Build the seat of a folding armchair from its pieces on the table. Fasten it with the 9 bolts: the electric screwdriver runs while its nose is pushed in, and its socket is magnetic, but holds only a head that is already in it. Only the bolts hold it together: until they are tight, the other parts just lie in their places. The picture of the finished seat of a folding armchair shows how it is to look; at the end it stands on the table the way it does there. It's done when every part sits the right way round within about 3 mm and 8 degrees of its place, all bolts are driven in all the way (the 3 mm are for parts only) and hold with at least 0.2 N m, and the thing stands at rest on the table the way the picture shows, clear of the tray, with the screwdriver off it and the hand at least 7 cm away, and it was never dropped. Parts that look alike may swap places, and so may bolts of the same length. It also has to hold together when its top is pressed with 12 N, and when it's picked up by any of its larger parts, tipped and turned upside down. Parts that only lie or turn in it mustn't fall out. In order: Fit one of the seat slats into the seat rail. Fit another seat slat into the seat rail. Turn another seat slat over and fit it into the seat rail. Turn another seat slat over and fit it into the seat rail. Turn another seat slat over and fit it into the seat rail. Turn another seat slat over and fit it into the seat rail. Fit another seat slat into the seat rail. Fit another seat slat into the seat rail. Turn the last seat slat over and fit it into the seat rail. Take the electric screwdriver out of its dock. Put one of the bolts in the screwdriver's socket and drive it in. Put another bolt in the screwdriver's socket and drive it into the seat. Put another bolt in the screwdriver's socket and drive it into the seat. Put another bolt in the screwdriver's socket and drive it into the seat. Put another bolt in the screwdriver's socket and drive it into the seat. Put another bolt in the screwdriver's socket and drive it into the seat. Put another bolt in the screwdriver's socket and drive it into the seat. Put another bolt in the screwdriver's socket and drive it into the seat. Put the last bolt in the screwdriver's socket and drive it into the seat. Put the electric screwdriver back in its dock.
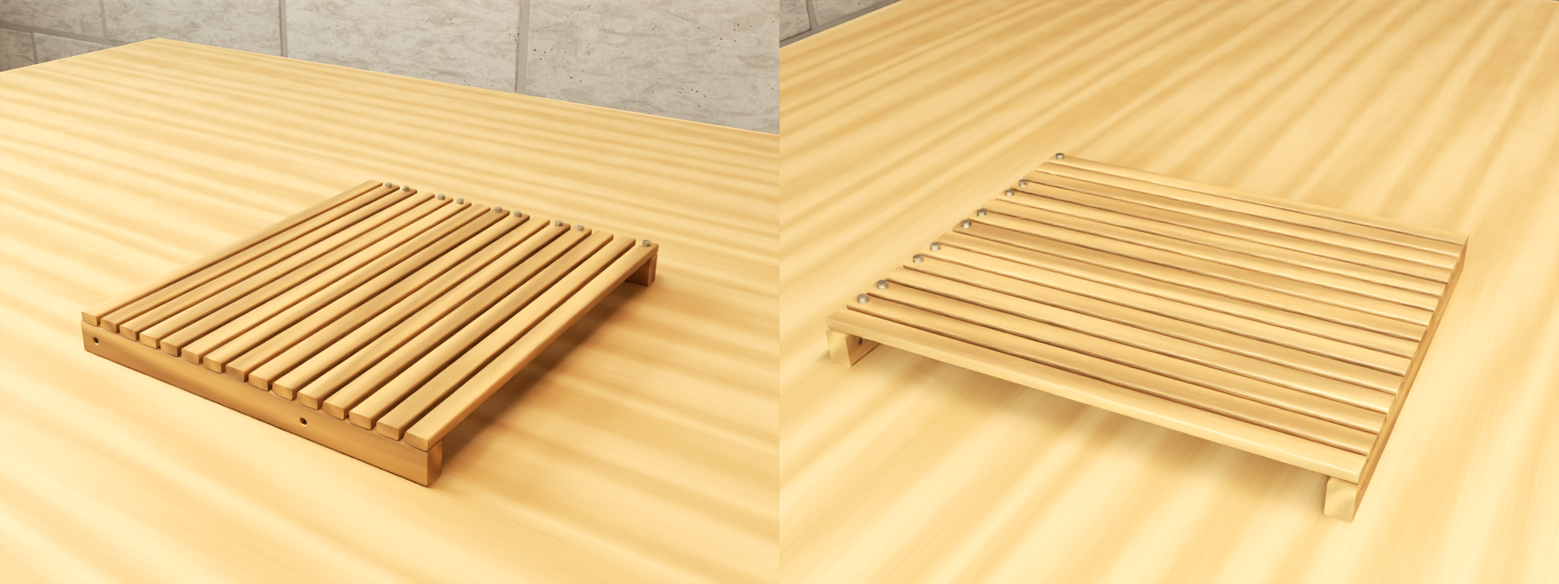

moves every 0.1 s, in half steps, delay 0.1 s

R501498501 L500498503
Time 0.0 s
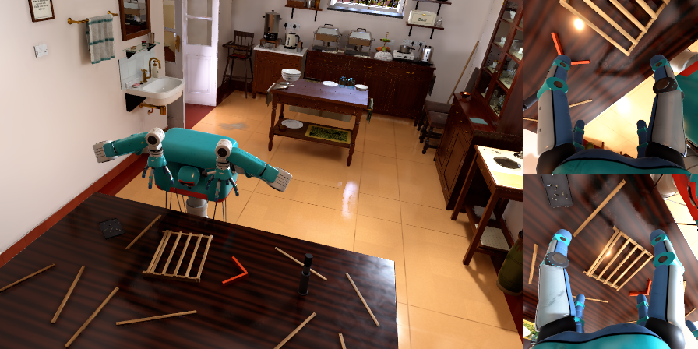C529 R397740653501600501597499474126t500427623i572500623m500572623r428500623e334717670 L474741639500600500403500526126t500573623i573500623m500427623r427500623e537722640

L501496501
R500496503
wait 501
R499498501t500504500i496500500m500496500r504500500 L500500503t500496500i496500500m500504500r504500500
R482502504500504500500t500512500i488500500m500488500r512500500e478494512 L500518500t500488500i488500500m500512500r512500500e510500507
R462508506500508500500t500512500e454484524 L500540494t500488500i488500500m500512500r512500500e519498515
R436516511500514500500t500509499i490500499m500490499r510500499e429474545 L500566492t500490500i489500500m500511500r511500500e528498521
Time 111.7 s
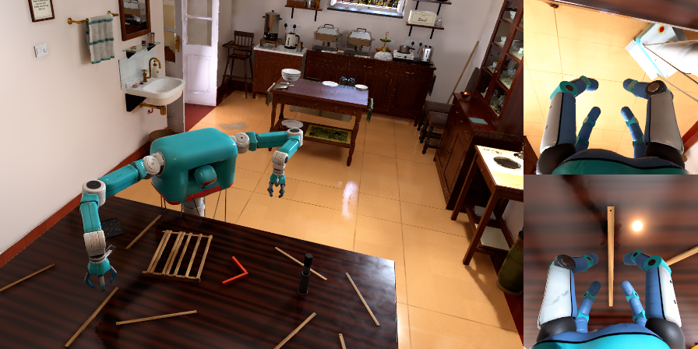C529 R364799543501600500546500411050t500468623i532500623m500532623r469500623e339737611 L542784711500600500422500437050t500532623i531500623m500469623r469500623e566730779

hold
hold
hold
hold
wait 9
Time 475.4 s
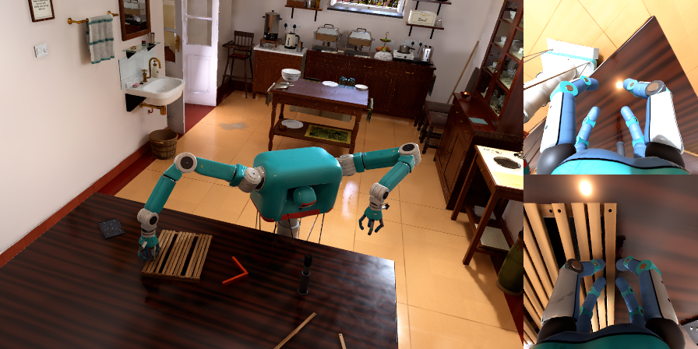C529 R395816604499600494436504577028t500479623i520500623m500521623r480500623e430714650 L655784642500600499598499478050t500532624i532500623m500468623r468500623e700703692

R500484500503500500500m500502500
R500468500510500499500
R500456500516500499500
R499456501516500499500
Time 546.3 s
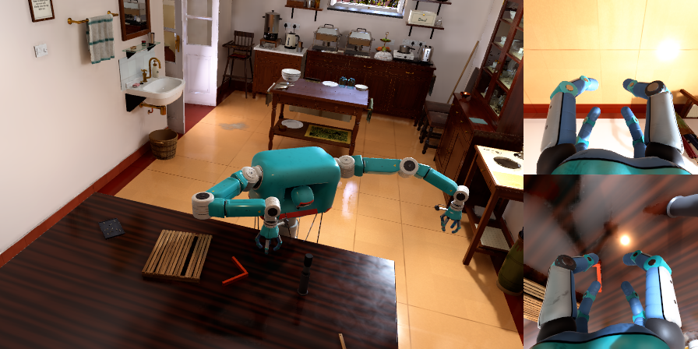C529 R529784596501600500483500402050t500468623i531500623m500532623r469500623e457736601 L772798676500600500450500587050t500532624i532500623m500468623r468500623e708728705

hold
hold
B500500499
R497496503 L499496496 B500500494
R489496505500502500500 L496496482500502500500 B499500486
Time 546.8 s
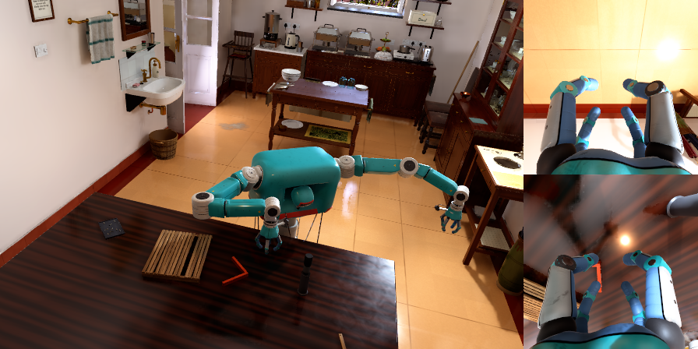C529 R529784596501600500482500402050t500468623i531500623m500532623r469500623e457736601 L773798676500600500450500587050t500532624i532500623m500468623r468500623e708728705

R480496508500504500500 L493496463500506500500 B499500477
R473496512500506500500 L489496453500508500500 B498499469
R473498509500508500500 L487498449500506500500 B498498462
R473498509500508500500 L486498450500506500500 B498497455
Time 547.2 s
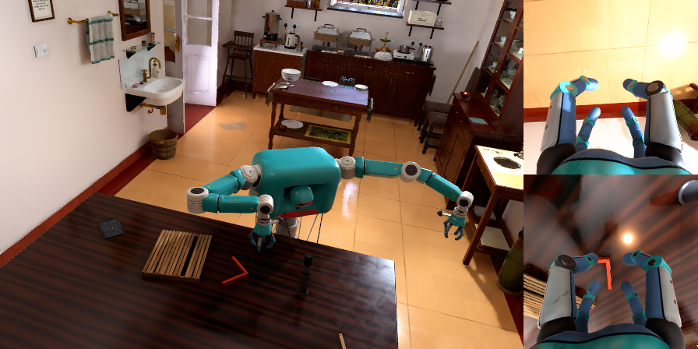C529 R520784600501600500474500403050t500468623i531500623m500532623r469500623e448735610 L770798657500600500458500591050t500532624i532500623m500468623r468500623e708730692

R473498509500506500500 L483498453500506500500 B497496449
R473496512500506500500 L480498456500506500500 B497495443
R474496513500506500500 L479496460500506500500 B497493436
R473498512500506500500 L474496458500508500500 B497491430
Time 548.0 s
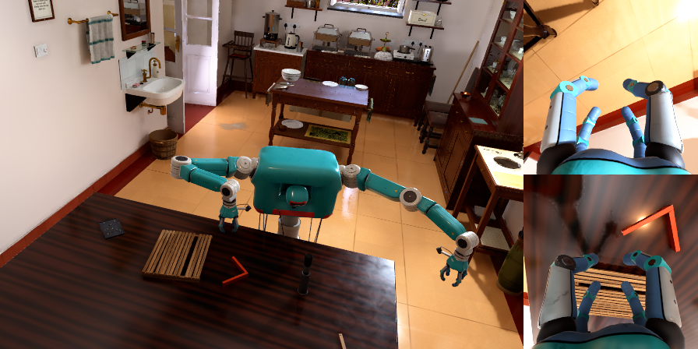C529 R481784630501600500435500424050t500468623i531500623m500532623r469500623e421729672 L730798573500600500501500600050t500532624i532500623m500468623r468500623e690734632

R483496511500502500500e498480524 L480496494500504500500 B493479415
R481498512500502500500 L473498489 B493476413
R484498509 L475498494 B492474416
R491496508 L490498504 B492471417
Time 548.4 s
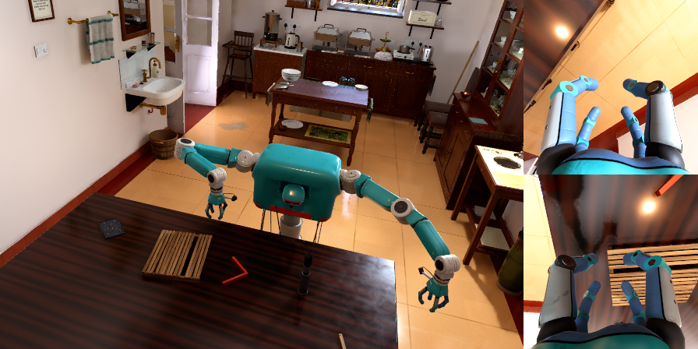C529 R465784655501600499417500444050t500468623i531500623m500532623r469500623e421725713 L691798536500600501527499596050t500532624i532500623m500468623r468500623e671732604

R491496505 L494496508 B493468414
R487498507 L484496504 B495466413
R490498510 L486496502 B497464414
R494496505 L497498508 B499461423
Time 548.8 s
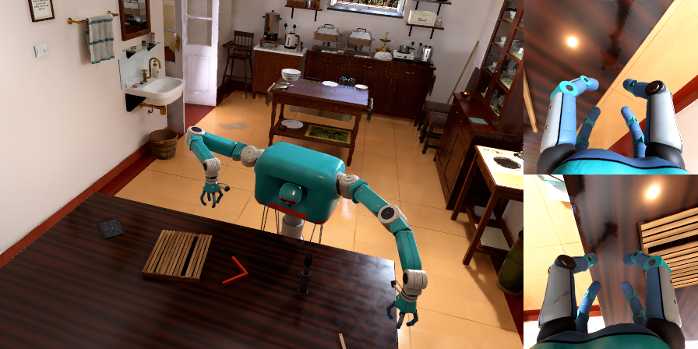C529 R458784677501600499408501461050t500468623i531500623m500532623r469500623e430724749 L658798517500600500545500589050t500532624i532500623m500468623r468500623e650729585

R495498489500496500500 L524498516500496500500 B500458433
R496496484 L535496519499494501500 B502456435
R493498487500496500500 L528496518500496500500 B503455443
R491498479500492500500 L539498518500494500500 B504453461
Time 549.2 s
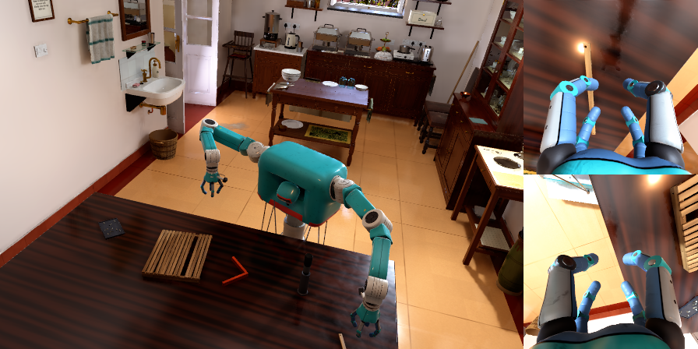C529 R456784705500600499401500484050t500468623i531500623m500532623r469500623e445724777 L613798503500600500564500576050t500532624i532500623m500468623r468500623e630725571

R495496460500488500500 L576498519500488500500 B504451475
R497494459500488500500 L577498518500488500500 B503450482
R494498470500492500500 L560496517500490500500 B502449486
R498496486501494501500 L539494515 B501449483
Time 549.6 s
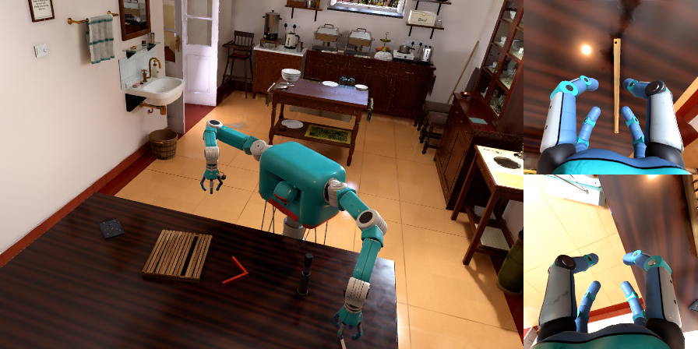C529 R454784709501600499401501487050t500468623i531500623m500532623r469500623e448729782 L603798501501600500567500574050t500532624i532500623m500468623r468500623e626722566

L517496509 B502448485
R500498497 L514498506500498500500
R496500487499498499500 L518498508500496500500
R497496473500494500500 L549496508500492500500
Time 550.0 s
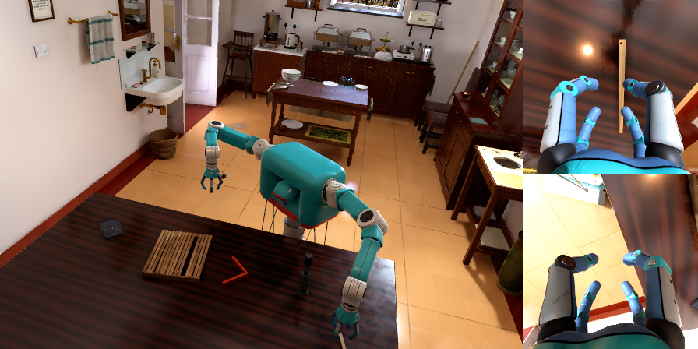C529 R454784712500600500401500489050t500468623i531500623m500532623r469500623e451730784 L599798501500600500569500572050t500532624i532500623m500468623r468500623e625720564

R503494477499492501500 L551496510
R504496496499498501500 L515496505
R501498510500502500500 L482496498500502500500
R500498511 L479498495
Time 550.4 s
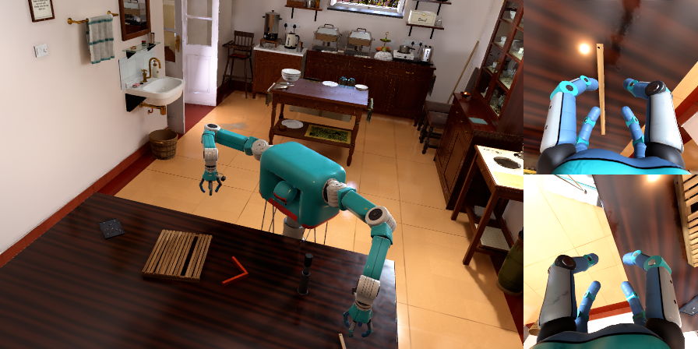C529 R453784705500600499401500483050t500468623i531500623m500532623r469500623e447732778 L611798503500600500565500576050t500532624i532500623m500468623r468500623e633719568

R501496507500502500500 L490498498500502500500
L501496501
R503498500 L507496502500500500500
R500498500 L500498500 B500500500
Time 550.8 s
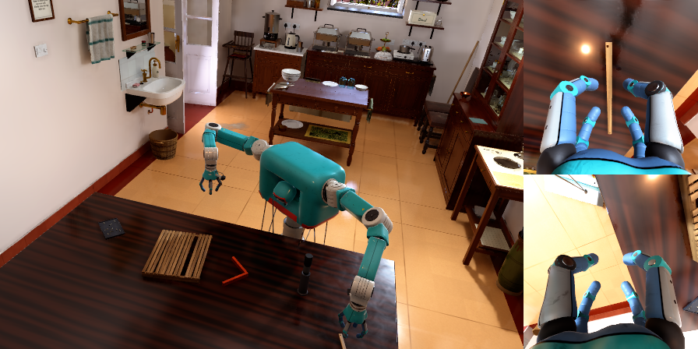C529 R453784707501600499401500485050t500468623i531500623m500532623r469500623e448731780 L606798502500600500566500575050t500532624i532500623m500468623r468500623e630720566

hold
hold
R503496497500498500500 L517494503
R502496493 L514498503500498500500
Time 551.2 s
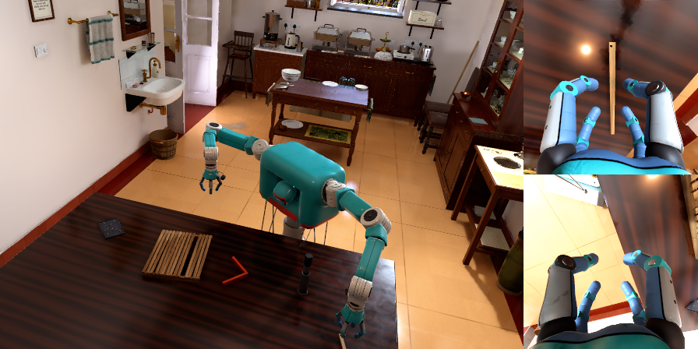C529 R453784709501600499401501486050t500468623i531500623m500532623r469500623e449731781 L604798502500600500567500574050t500532624i532500623m500468623r468500623e629720566

hold
R501498504 L499496501
R501498504 L494498500
R501498504 L494498500500502500500
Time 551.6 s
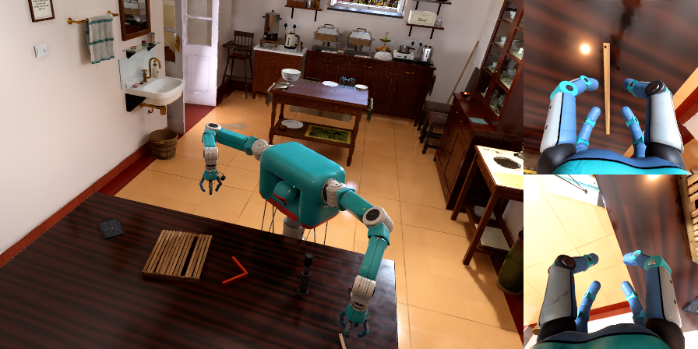C529 R453784707501600500401501485050t500468623i531500623m500532623r469500623e448732780 L607798503500600500566500576050t500532624i532500623m500468623r468500623e631719567

hold
hold
L500496500
R501496501 L497498500
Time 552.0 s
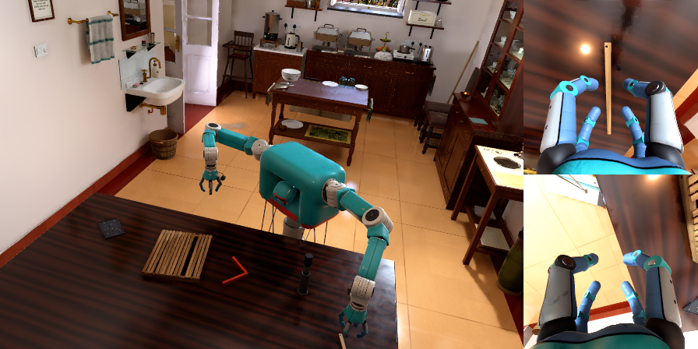C529 R453784707501600500401501485050t500468623i531500623m500532623r469500623e448732780 L607798503500600500566500575050t500532624i532500623m500468623r468500623e631720567

hold
hold
hold
hold
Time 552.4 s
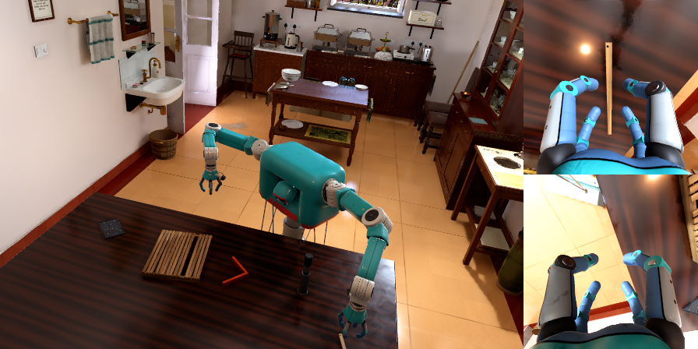C529 R453784707501600500401501485050t500468623i531500623m500532623r469500623e448732780 L606798502500600500566500575050t500532624i532500623m500468623r468500623e630720566

hold
hold
hold
hold
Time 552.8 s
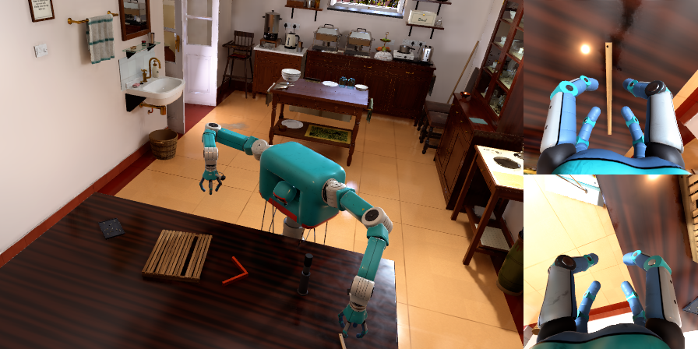C529 R453784707501600500401501485050t500468623i531500623m500532623r469500623e448732780 L606798502500600500566500575050t500532624i532500623m500468623r468500623e630720566

hold
hold
hold
hold
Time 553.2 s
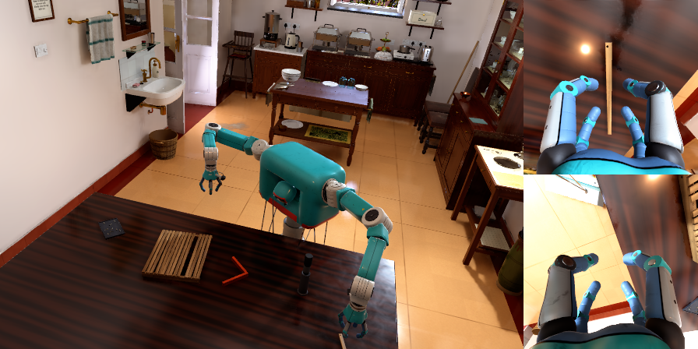C529 R453784707501600500401501485050t500468623i531500623m500532623r469500623e448732780 L606798502500600500566500575050t500532624i532500623m500468623r468500623e630720566

hold
hold
hold
hold
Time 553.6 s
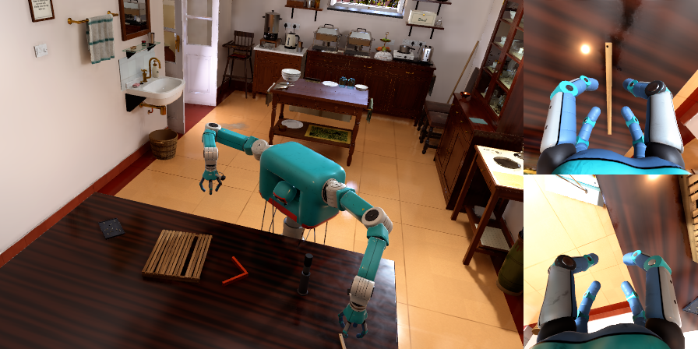C529 R453784707501600500401501485050t500468623i531500623m500532623r469500623e448732780 L606798502500600500566500575050t500532624i532500623m500468623r468500623e630720566

hold
hold
hold
hold
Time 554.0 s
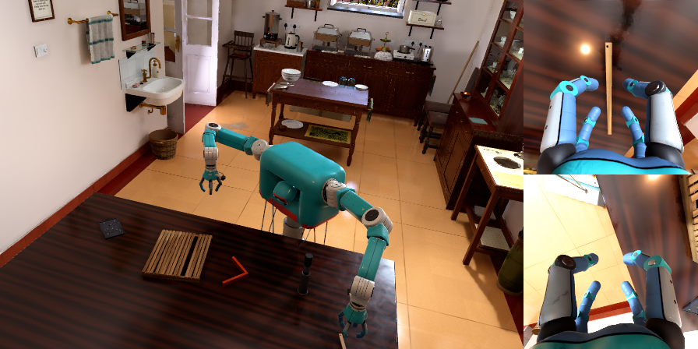C529 R453784707501600500401501485050t500468623i531500623m500532623r469500623e448732780 L606798502500600500566500575050t500532624i532500623m500468623r468500623e630720566

hold
hold
hold
hold
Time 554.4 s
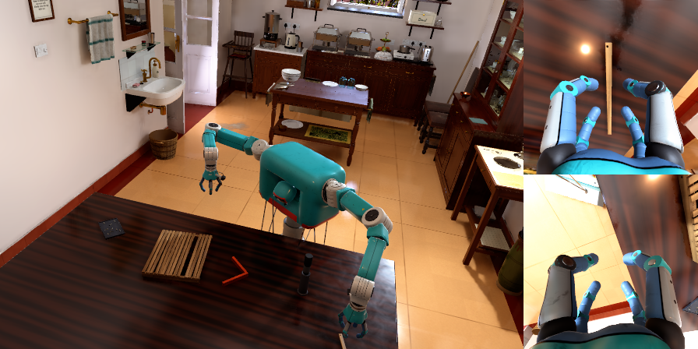C529 R453784707501600500401501485050t500468623i531500623m500532623r469500623e448732780 L606798502500600500566500575050t500532624i532500623m500468623r468500623e630720566

hold
hold
hold
hold
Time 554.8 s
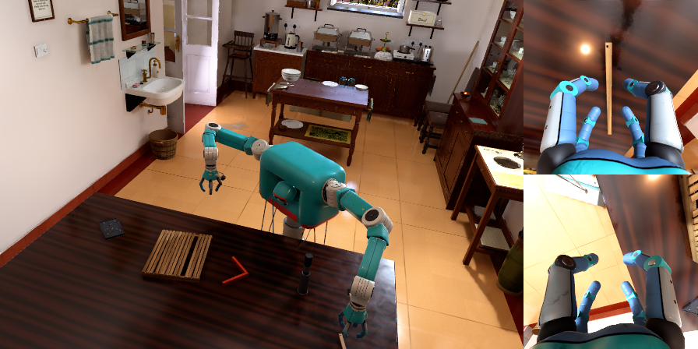C529 R453784707501600500401501485050t500468623i531500623m500532623r469500623e448732780 L606798502500600500566500575050t500532624i532500623m500468623r468500623e630720566

hold
hold
hold
hold
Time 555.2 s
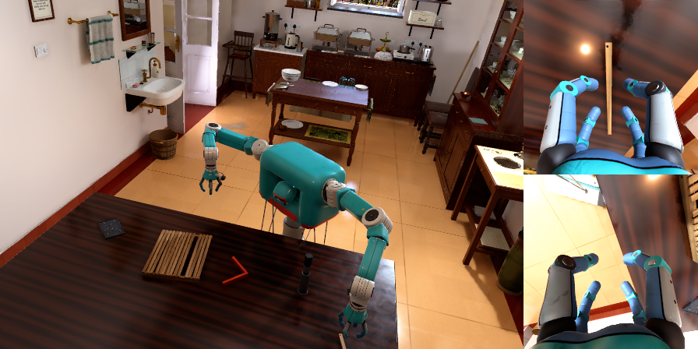C529 R453784707501600500401501485050t500468623i531500623m500532623r469500623e448732780 L606798502500600500566500575050t500532624i532500623m500468623r468500623e630720566

hold
hold
hold
hold
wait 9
